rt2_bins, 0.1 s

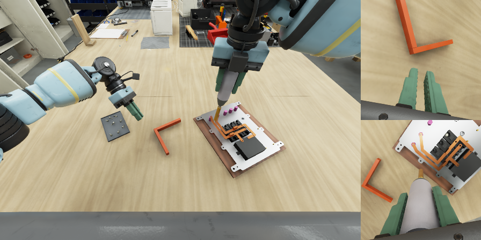R 512 -132 264, 0 0 -100, -22 -98 0, 36. L 551 168 86, -41 -51 -76, -89 3 46, 12. Base. Head 0 52. Camera 200 0 512, 61 0 -79, 0 -100 0

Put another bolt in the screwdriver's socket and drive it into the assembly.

0 127 110 127 128 128 128 210 129 144 126 151 124 148 228 128 128 128 128 128
